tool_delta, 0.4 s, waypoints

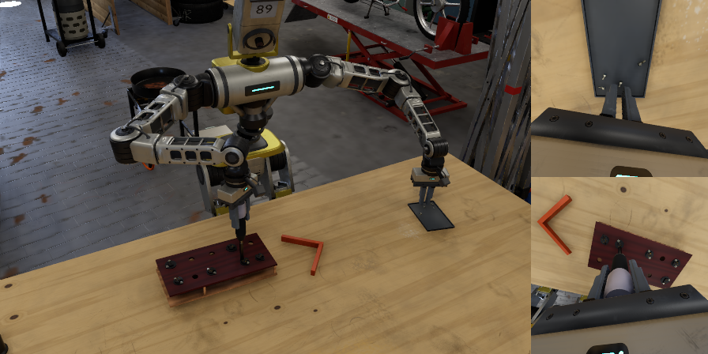R -63 830 1058, 4 100 -2, -57 1 -82, 34. L 547 1007 1391, 0 100 1, -100 0 1, 10. Base. Camera 1794, 0 55 84, 100 0 0

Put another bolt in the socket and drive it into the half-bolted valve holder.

R499498495498499500466 L500500492 B500500500
